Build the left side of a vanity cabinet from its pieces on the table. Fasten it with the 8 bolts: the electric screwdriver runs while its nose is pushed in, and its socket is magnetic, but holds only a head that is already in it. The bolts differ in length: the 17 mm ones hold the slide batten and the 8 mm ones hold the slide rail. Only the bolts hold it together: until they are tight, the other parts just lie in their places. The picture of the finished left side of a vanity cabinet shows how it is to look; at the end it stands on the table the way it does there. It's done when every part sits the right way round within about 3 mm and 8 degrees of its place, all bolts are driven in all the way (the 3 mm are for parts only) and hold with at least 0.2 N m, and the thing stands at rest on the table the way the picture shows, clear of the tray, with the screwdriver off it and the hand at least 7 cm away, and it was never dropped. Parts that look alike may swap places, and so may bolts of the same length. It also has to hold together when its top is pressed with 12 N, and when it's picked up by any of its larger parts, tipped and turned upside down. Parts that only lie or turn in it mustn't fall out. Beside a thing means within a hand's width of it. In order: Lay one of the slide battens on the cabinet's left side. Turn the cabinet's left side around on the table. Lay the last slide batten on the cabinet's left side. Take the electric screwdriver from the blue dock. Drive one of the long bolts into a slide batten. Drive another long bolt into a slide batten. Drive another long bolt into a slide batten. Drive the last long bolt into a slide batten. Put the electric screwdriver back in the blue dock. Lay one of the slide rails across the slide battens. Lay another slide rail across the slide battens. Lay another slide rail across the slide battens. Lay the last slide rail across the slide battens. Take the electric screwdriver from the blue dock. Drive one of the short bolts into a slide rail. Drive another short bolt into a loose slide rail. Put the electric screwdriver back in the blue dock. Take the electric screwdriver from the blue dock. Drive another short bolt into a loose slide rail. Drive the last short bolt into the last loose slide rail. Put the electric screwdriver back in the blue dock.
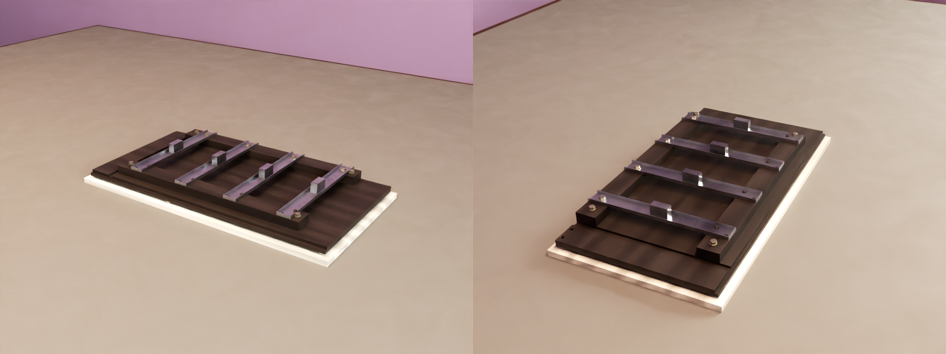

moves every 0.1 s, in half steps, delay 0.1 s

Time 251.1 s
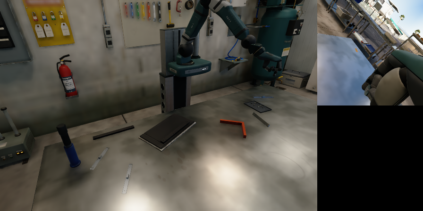C528 R656582484518597483569475432000t521544580i517548624m506544574e574481556

R403500434501522504500
R399500438503522506500
R396496441504522504500
R396494447504522504500
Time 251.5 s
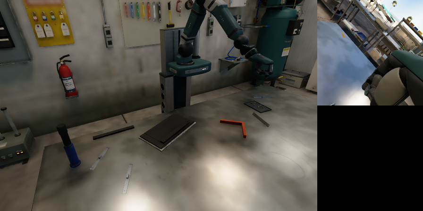C528 R636582472513598483559478422000t521544580i517548624m506544574e568479555

R396498450504522504500
R396498452504522504500
R394494457504522504500
R395492464506522503500
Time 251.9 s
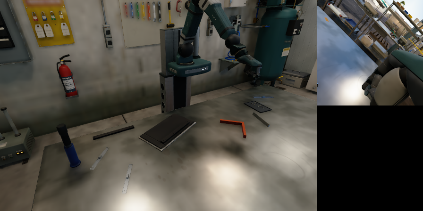C528 R615581463508598484546482413000t521544580i517548624m506544574e562478555

R393496471506522503500
R392498475506522503500
R389498478506522503500
R386498480506524503500
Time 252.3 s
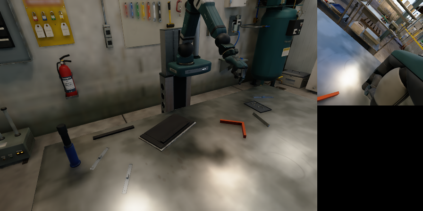C528 R591580457504599488529487405000t521544580i517548624m506544574e556477556

R385500482506524503500
R384502487506524503500
R384504493506524503500
R385502503506524503500
